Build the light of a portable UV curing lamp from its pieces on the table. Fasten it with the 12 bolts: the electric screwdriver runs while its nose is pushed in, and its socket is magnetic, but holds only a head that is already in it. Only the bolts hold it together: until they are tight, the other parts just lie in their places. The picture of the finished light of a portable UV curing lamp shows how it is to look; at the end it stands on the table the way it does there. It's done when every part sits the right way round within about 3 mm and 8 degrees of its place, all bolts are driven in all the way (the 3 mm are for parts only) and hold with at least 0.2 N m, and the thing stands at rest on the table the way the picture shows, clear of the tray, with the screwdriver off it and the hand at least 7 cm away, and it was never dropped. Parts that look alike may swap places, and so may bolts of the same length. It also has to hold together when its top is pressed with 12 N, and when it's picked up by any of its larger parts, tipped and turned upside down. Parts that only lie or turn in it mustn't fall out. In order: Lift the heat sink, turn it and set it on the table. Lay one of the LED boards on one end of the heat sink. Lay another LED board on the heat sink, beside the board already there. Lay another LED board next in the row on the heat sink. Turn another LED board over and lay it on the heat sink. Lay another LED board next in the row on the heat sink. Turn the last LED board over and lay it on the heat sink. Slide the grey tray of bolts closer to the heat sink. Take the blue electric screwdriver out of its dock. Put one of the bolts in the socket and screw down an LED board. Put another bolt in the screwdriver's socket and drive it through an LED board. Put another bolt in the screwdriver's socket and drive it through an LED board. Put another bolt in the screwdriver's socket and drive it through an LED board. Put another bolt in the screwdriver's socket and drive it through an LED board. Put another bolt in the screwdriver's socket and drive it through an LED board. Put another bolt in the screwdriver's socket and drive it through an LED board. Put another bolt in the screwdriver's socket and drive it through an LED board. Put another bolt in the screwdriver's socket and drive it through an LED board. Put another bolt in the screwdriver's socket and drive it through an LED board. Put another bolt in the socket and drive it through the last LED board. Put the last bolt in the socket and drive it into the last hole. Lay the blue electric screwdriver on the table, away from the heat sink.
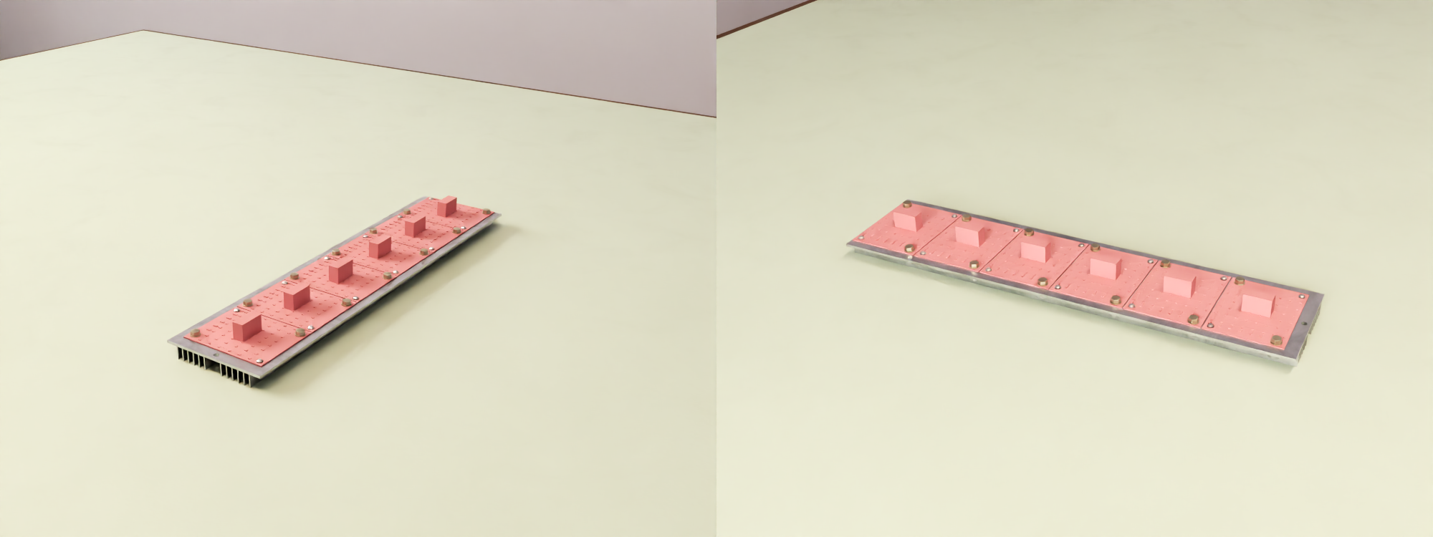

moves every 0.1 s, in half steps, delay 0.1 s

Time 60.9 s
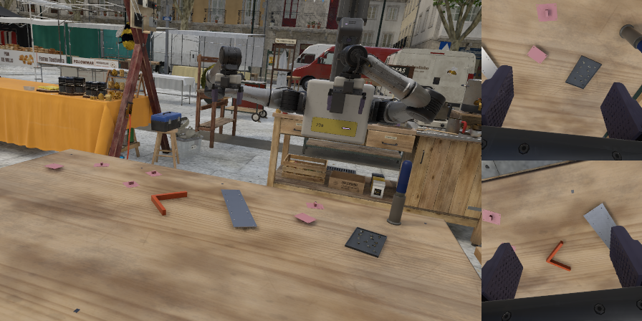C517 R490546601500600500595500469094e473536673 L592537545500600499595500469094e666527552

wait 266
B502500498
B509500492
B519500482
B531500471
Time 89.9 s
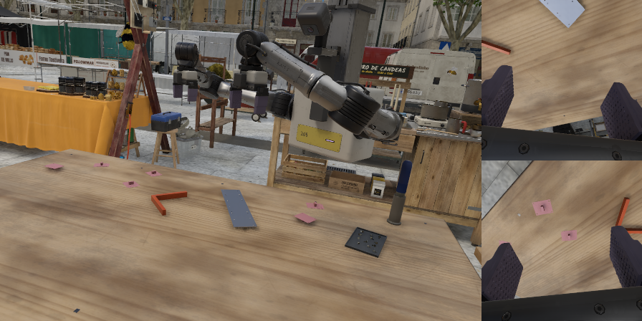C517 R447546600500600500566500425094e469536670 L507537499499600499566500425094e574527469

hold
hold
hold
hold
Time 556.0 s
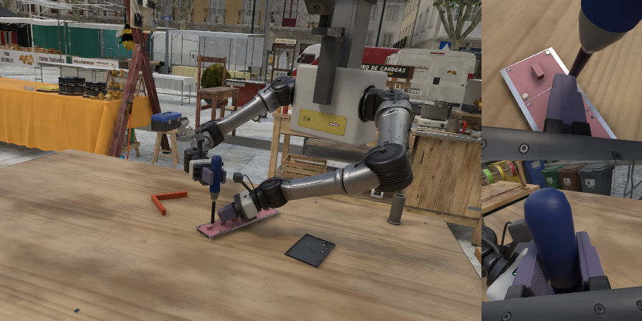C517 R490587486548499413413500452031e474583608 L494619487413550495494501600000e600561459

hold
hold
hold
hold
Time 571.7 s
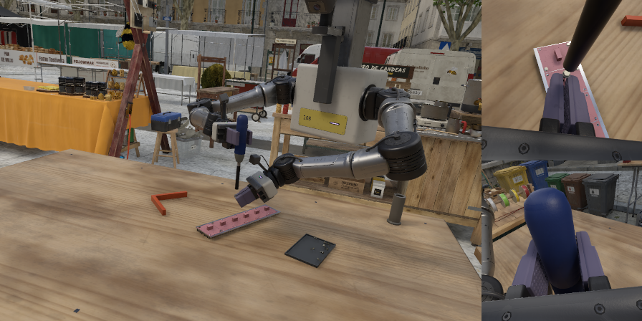C517 R506555482548498413413500452031e464558602 L507605487421556474468500595003e605551455

R496518507
R498516504
R498514499
R498510499 L498500499498500504500
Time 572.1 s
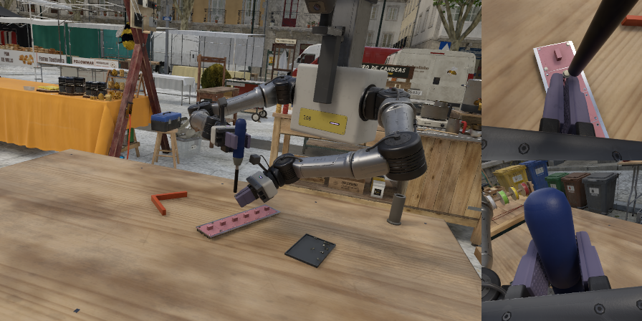C517 R505558484548499412412500452031e465561604 L507605487421556474468500595003e605551455

R500506500 L496500498495500513500e504518500
L494498499492500525500
R502504501 L494498499491500531500
L494496499490500533500
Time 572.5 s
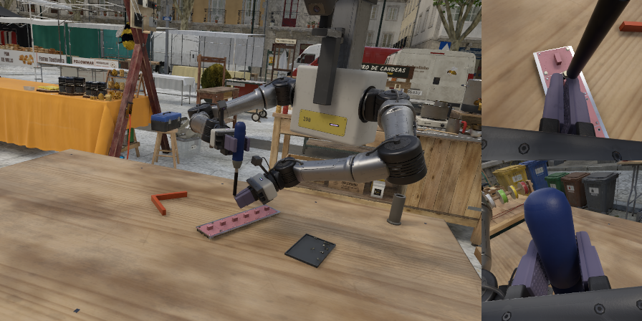C517 R505560484548498412412500452031e465563604 L506606487417548472468501595003e606555455

R500504500 L495498497491500531500
R500504500 L495498497491500531500
L493496496491500531500
R501506498 L492496498490500533500
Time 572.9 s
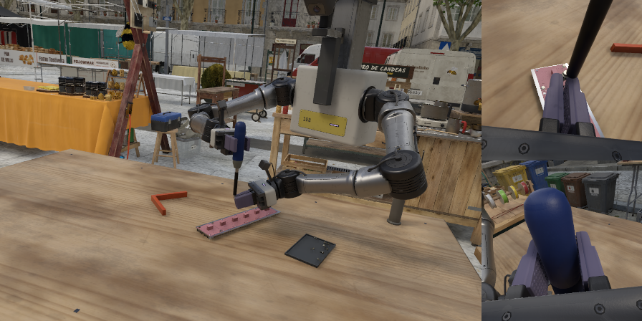C517 R505560484548498412412500452031e465564604 L505606487409527469468500595003e610565458

L494496499490500533500
L496496500490500528500
L497496501493500519500
hold
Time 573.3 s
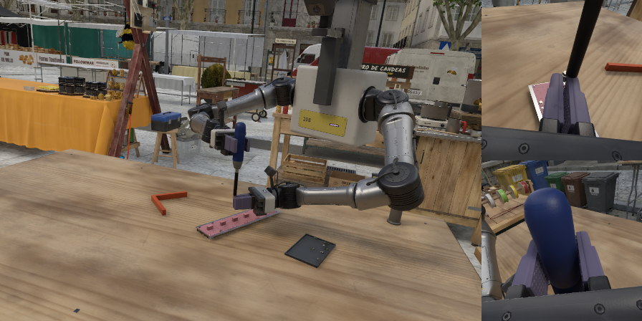C517 R505561483548498413412500452031e465563604 L504606486405505468468500595003e612574461

R498502499
hold
R498496499
R498492499
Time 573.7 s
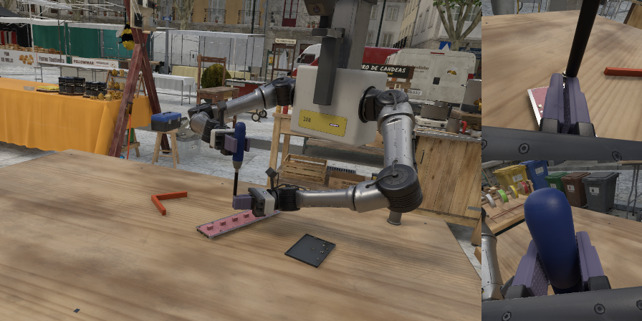C517 R505560483548498413413500452031e465563604 L503606486405502468468500595003e612575462

R498488499
R501488498
hold
hold
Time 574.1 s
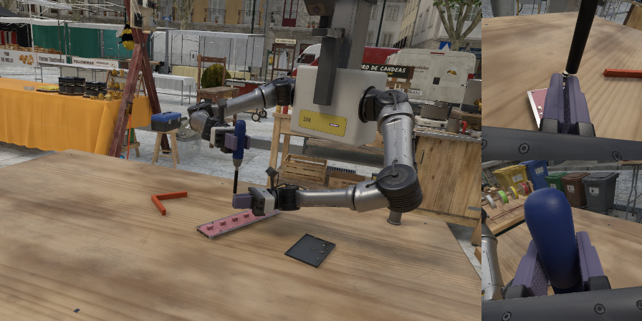C517 R505559483548499412412500452031e465562604 L503605486405501468468501595003e612575462

R500496500
hold
hold
hold
hold
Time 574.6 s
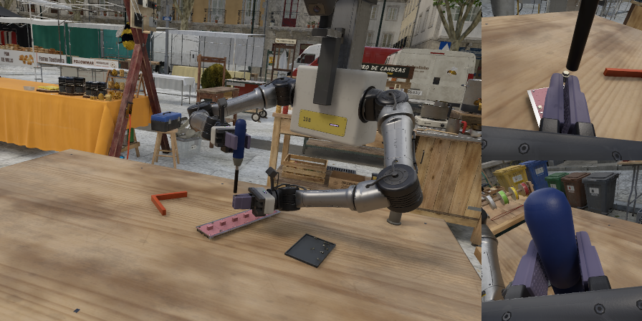C517 R505558483548498412412500452031e464561603 L503605486405501468468501595003e612575462

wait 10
R498502499
R498506495
R499508493
R500506496
R500506500
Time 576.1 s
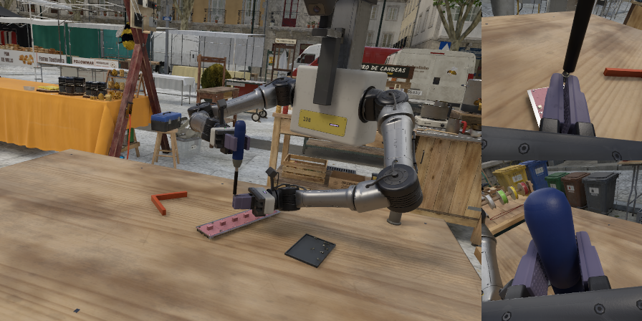C517 R505559483548498413413500452031e465562603 L503605486405501468468501595003e612575462

R502504501
R504504502 L498498499
R499500502
R495500502
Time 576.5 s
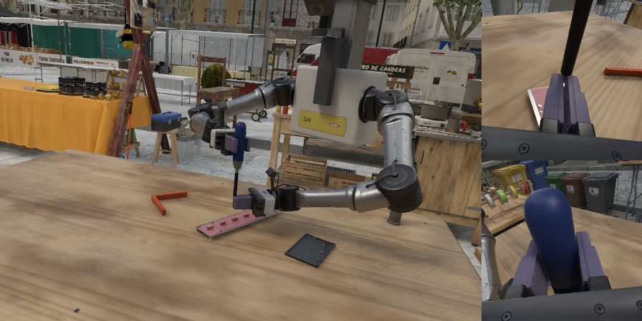C517 R506560483548498412412500452031e465563603 L503606486405501468468501595003e612575462

R496502500
R497502496
R500502496
hold
